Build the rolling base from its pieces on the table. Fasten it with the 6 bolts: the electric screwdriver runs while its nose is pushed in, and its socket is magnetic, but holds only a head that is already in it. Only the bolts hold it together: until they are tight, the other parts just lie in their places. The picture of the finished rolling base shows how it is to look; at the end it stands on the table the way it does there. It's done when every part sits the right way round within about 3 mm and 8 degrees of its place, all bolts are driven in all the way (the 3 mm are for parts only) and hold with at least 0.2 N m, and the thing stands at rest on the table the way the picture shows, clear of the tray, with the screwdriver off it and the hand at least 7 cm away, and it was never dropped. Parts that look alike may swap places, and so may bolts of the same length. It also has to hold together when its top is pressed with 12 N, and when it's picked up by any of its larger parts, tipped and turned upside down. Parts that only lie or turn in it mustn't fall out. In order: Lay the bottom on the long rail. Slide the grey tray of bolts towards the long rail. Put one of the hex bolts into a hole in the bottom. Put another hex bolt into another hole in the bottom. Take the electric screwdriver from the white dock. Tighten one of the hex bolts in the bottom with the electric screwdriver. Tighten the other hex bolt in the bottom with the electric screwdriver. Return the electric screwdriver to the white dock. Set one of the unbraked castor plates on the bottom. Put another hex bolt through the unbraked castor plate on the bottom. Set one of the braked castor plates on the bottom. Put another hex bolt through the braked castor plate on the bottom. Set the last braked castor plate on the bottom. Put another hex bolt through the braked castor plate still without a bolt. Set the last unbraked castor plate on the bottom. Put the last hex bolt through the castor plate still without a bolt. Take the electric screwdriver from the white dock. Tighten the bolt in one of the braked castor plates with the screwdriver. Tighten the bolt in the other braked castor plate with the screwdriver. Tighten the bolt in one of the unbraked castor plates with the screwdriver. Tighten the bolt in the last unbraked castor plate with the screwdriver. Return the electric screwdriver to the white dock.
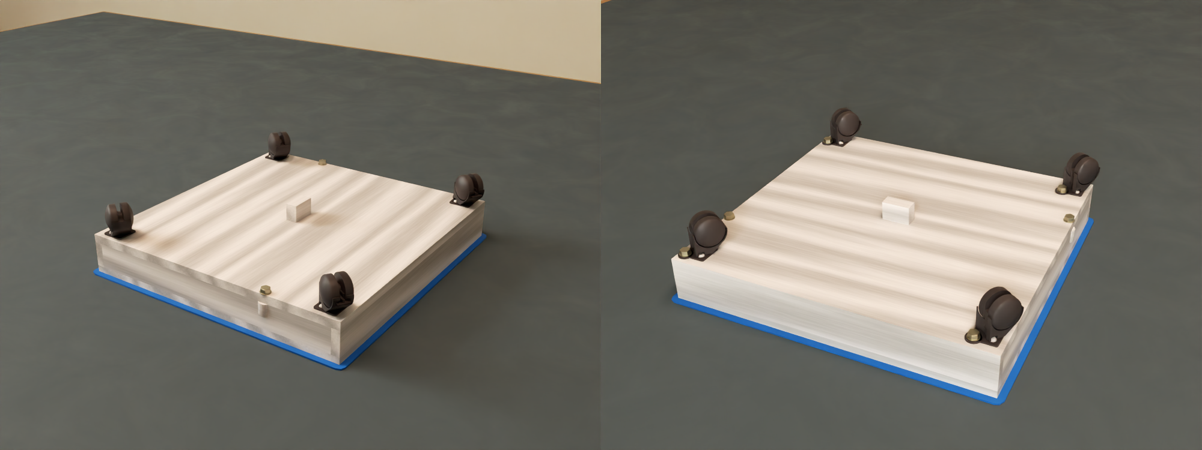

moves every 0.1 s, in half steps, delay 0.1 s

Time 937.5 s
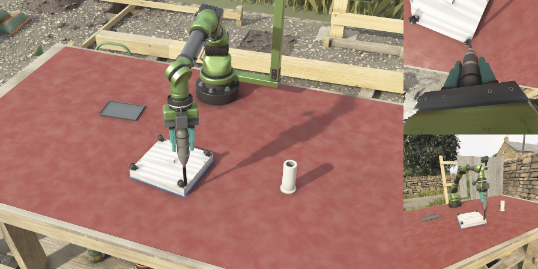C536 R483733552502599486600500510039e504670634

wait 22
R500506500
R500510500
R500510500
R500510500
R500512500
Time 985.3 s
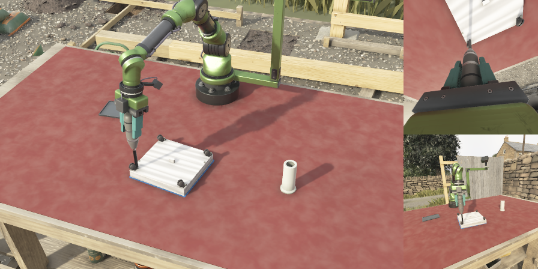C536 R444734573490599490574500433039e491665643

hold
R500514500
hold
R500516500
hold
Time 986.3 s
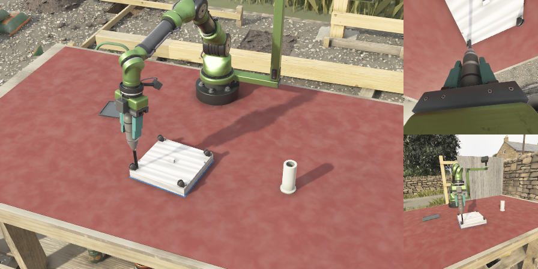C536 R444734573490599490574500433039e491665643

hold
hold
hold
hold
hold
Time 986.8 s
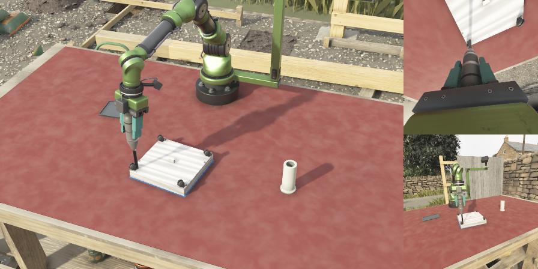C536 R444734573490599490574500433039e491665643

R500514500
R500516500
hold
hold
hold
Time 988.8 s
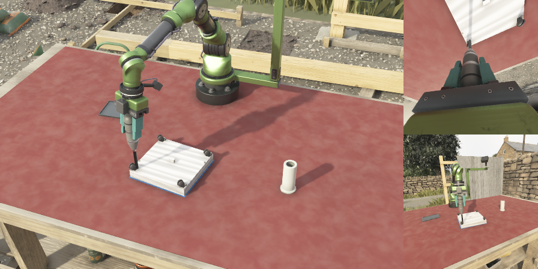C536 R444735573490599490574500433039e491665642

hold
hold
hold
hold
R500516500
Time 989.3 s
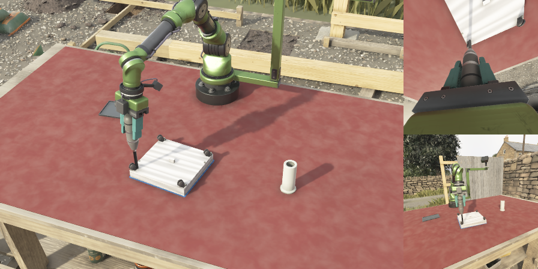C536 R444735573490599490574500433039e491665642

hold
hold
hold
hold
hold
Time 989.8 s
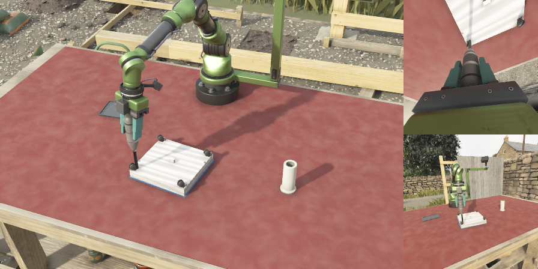C536 R444735573490599490574500433039e491665643

hold
hold
hold
R500516500
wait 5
Re486502503
hold
hold
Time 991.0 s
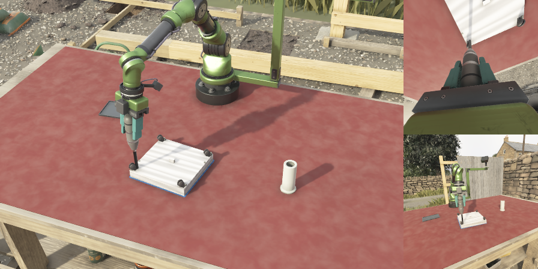C536 R444735573490599490574501433039e490665643

hold
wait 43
R500510500
R500502500
R500482500
R500466502
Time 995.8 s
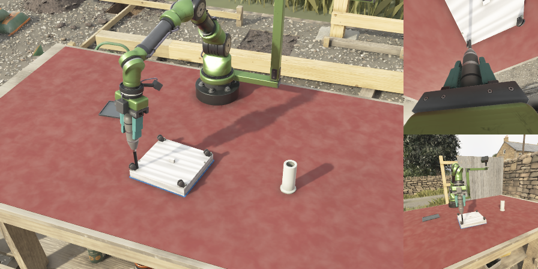C536 R444734573490599490574500433039e490665643

R510448519
R519442537
R532456561
R542476582
R546486591
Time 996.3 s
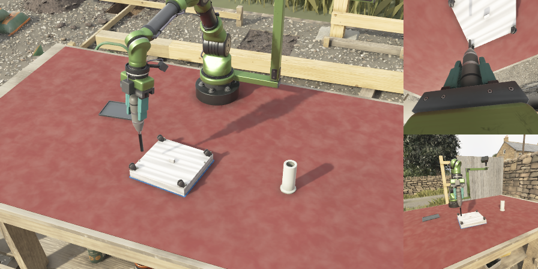C536 R449723583490599490574500433039e495657652

R548488591500500500500
R545492587498500500500
R542500582
R529512558
R516520530
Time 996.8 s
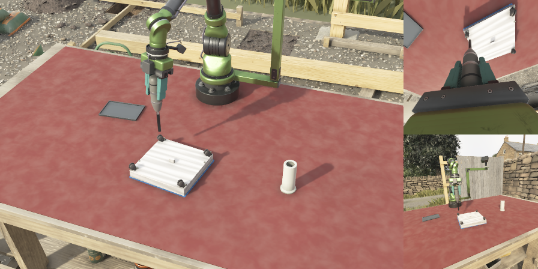C536 R461722607490599488574500433039e505646677

R506514511
hold
R500498500
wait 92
R500500502500498500500
R505506503500486500500
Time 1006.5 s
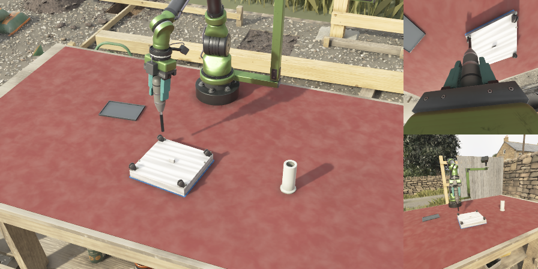C536 R463725609490599489574500433039e506645680

R507512505500474500500
R507516505500472500500
R502518502500472500500
R502518500500472500500
R502514498500472500500
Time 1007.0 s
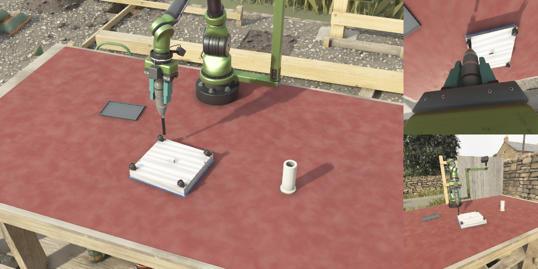C536 R464730610493599487588500452039e505645680

R502508500500476500500
R500506500500482500500
hold
R498500500500498500500
R498500500
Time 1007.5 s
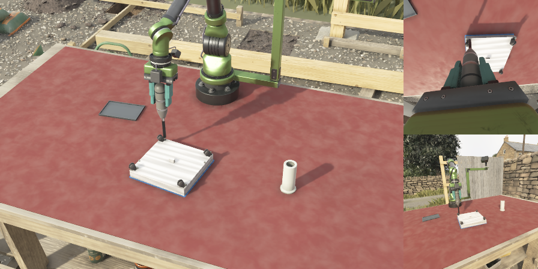C536 R464732609495599485594500467039e505645679

R498500498
hold
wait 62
R500500502
R500502502
R500502500
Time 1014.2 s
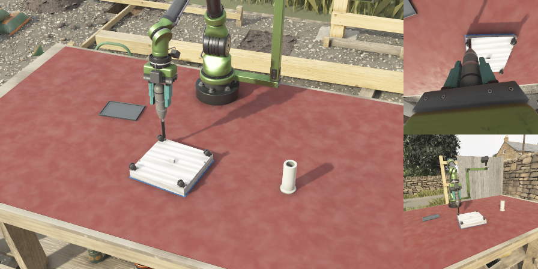C536 R464733609495599485595500467039e505645678

R500504500
hold
hold
hold
hold
hold
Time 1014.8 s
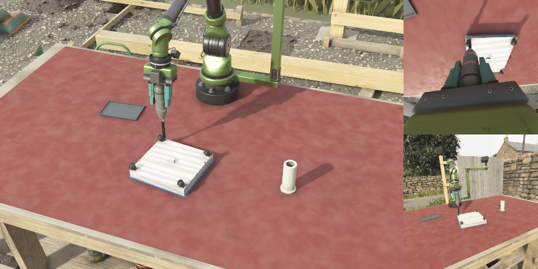C536 R464733609495599486594500467039e505645678

hold
hold
hold
hold
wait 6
R500502500
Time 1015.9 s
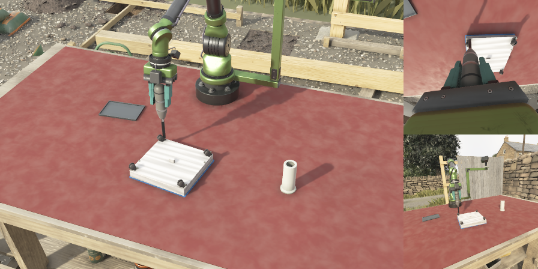C536 R464733609495599485594500467039e505645678

R500500500
R500498500
R500496500
R502492500
R502488502
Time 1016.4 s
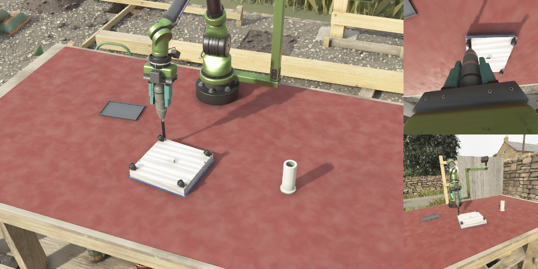C536 R464732610495599486594500467039e505645678

R502482502
R500476500
R497470494
R494468491
R497478493
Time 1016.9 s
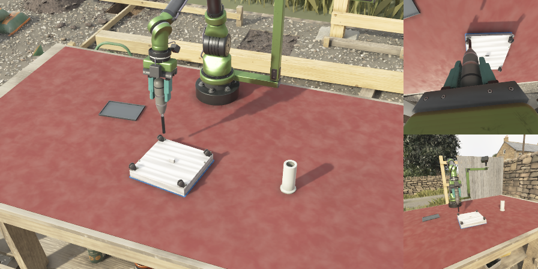C536 R464726609495599485594500467039e505645680

R499490496
hold
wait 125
R500502508498498498500
R500506520496498499500
R501510524494500499500
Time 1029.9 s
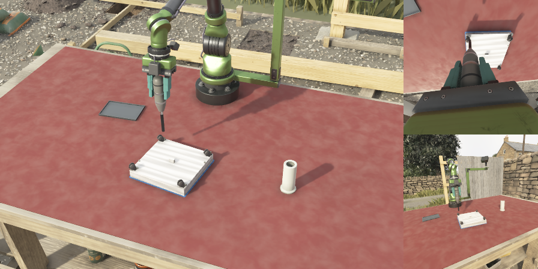C536 R463725609496599485595499468039e505645681

R501512518491500498500
R498514513489498498500
R498514511489498498500
R498514509491498498500
R498512509491498498500
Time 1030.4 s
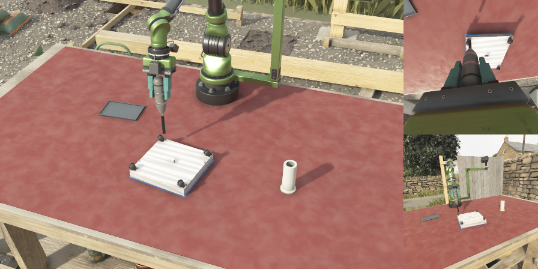C536 R463729614497597476595495469039e507644686

R497510507493498497500
R498508502
R498504498
R498500498
R500500498498500500500
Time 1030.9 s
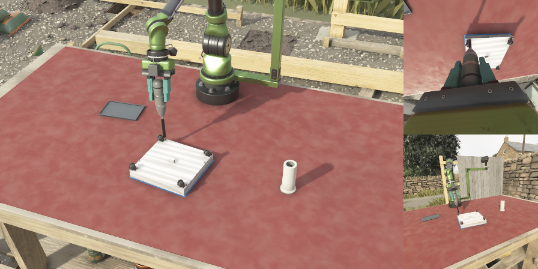C536 R463732615499596472595492471039e507644686

R500500500
hold
hold
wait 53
R500500500
R500502500
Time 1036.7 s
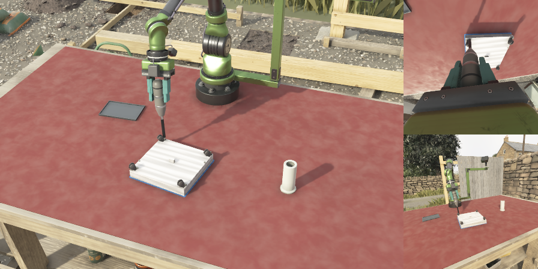C536 R462733615499596471595492471039e507644686

R500504500
hold
hold
hold
hold
hold
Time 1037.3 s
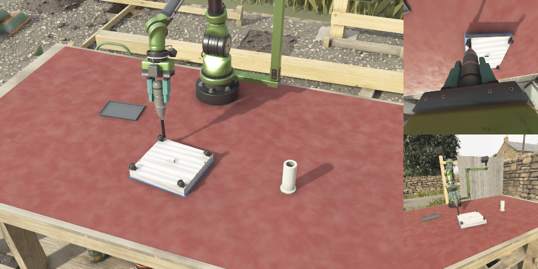C536 R462733614499596471595492471039e507644686

hold
hold
hold
hold
hold
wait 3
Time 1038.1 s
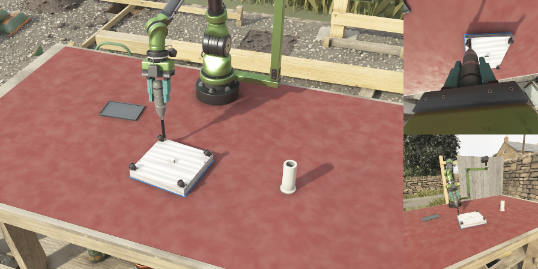C536 R462733614499596471595492471039e507644686

hold
hold
hold
hold
R500500500
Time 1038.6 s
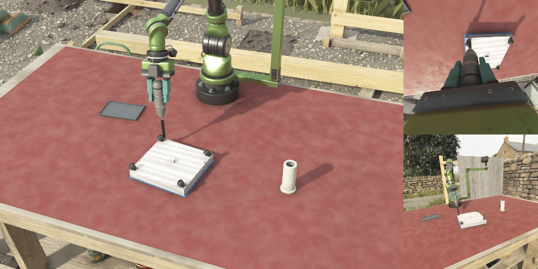C536 R462733614499596471595492471039e507644686

R500498500
R500496500
R500494500
R500488502
R501484504
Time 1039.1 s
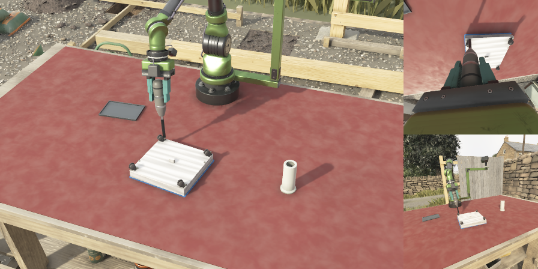C536 R462732615499596471595492471039e507644686

R501478504
R500476498502500502500
R501480484509500502500
R503484475515502503500
R503484475515502503500
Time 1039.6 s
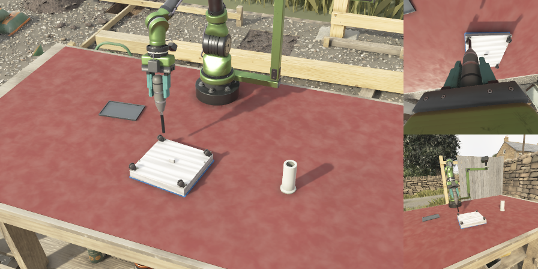C536 R463727613498597476595495470039e507644687

R502486479511502502500
R503490485509500502500
R502492489
R501494494502502500500
hold
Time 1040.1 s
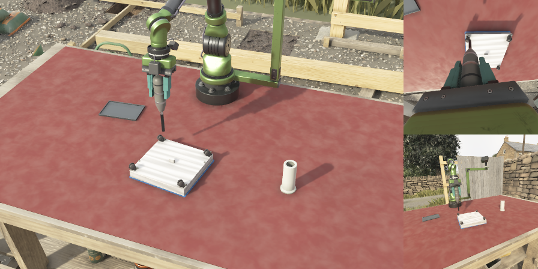C536 R463725608496599484595499469039e505645681

hold
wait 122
R498502511498498500500
R497506525494494499500
R497512527491492496500
R497514519489490496500
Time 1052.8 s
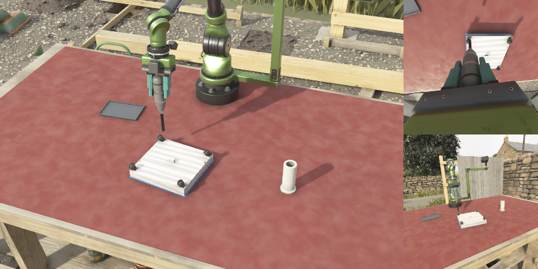C536 R463726612497598481596497471039e506645683

R498516513489490496500
R498514513489490496500
R498514513487490498500
R496512511487492498500
R495508507491494498500
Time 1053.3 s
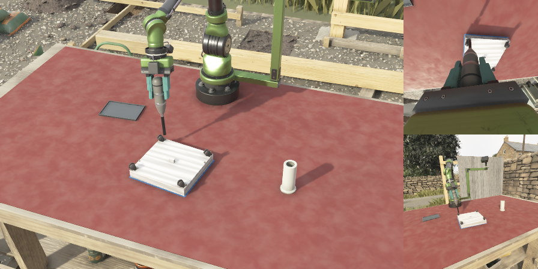C536 R462731616503595469598491482039e507644687

R498506500
R500504498
R500502498
hold
R498498500
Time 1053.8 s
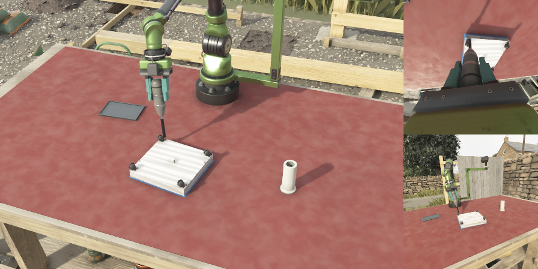C536 R462733616504595468598491483039e506644687

hold
R500498500
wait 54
R498500500
hold
R500502500
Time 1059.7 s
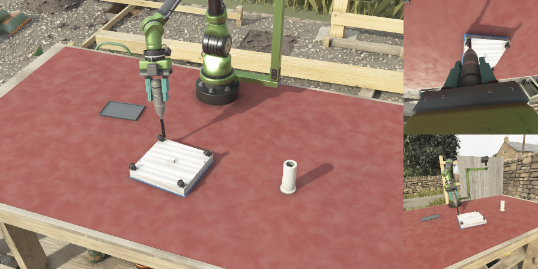C536 R461733616504595468598491483039e506644686

R500502498
R502502498
R500504500
hold
hold
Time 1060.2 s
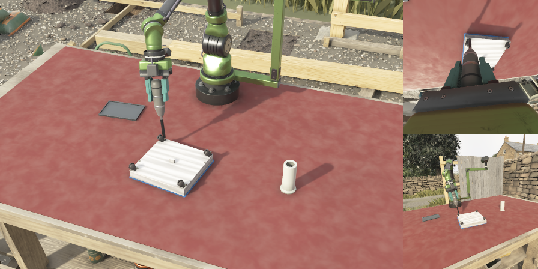C536 R461733615504595468598490483039e506644686

hold
hold
hold
hold
hold
hold
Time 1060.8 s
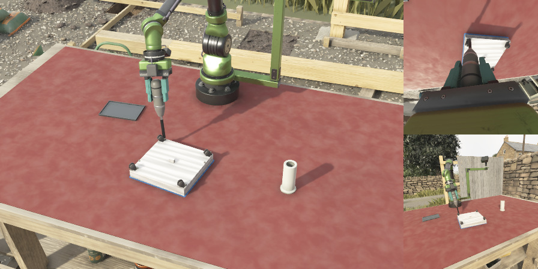C536 R461733615504594468598490483039e506644686

hold
hold
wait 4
R500502500
R500500502
R500498502
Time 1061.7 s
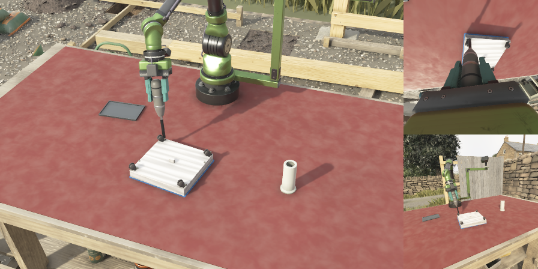C536 R461733615504595468598490483039e506644686

R500496500
R500494500
R502490502
R501484504
R501478504
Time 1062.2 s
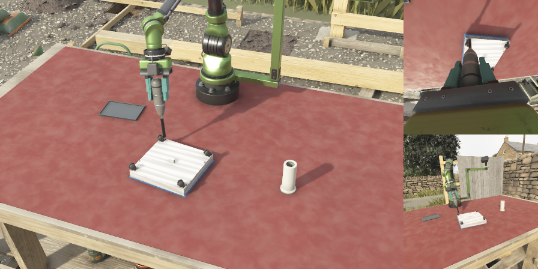C536 R462732616504595468598491483039e506644687

R500476498502500502500
R503478481511502504500
R507480472518502507500
R507482472518502507500
R506486477513502504500
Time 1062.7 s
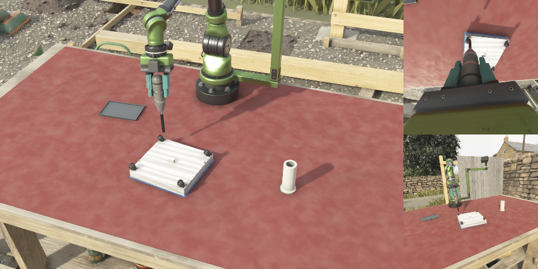C536 R463726612500597477598496482039e506644685

R506488480509502504500
R504492487507502503500
R501494494504500501500
hold
hold
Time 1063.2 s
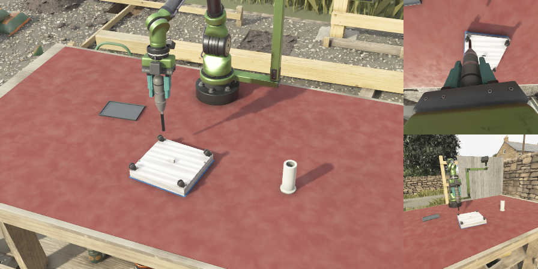C536 R464724608497599485598500480039e505645680

R500498500
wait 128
R500500502
R498504511498500498500
R494508522493500497500
R494512522491500496500
R495514515491500496500
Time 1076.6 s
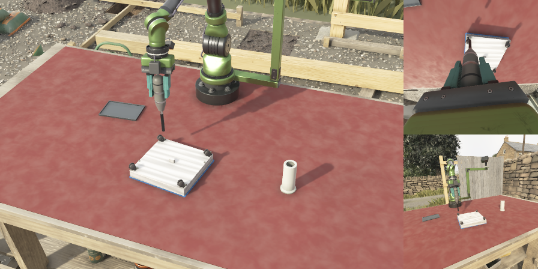C536 R463726611499598481598498480039e505645682

R496516513491500496500
R496514511491500494500
R496512509491502494500
R494512509491502496500
R495510505
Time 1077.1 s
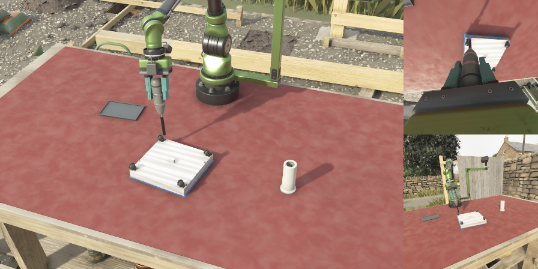C536 R462731614503596473598491480039e506645685

R498506500
R500504498
R500502498
hold
R498498500498498500500
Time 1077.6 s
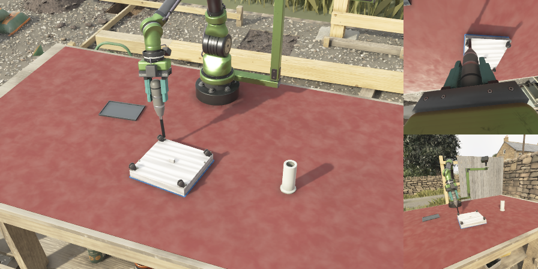C536 R461733614504596471598490480039e505645684

hold
hold
hold
hold
hold
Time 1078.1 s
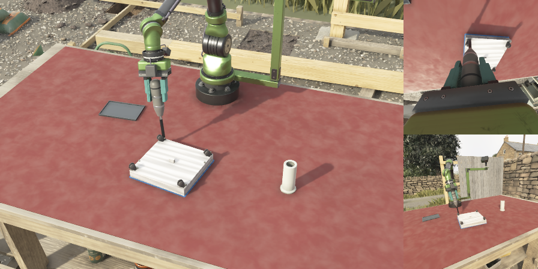C536 R461733615504596471598490481039e505645684

hold
hold
hold
hold
hold
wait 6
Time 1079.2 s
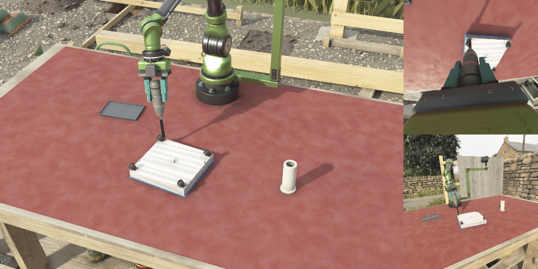C536 R461733615504596471598490481039e505645684

hold
hold
hold
hold
hold
hold
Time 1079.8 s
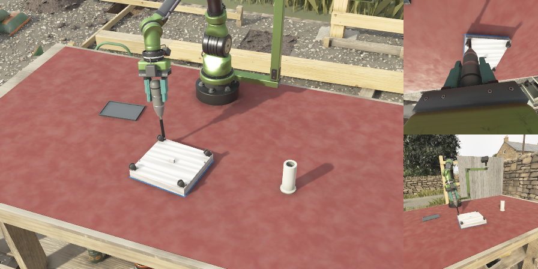C536 R461733615504596471598490481039e505645684

hold
hold
hold
hold
hold
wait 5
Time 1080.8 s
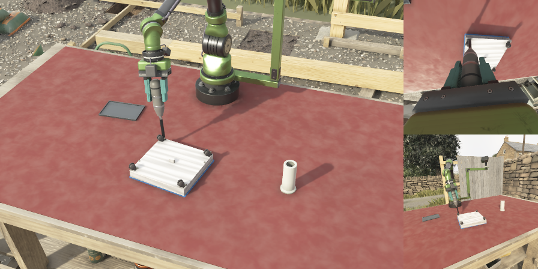C536 R461733615504596471598490481039e505645684

hold
hold
hold
hold
hold
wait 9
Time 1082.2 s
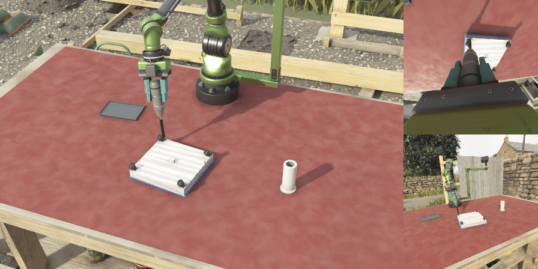C536 R461733615504596471598490481039e505645684

hold
hold
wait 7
R502498500
hold
R502500500
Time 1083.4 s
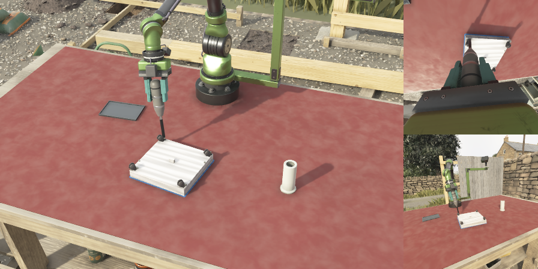C536 R461733614504596471598490481039e505645684

R500502500500502498500
R500502500502514498500
R500500500503528495500
R500502500503534495500
R498502502503534495500
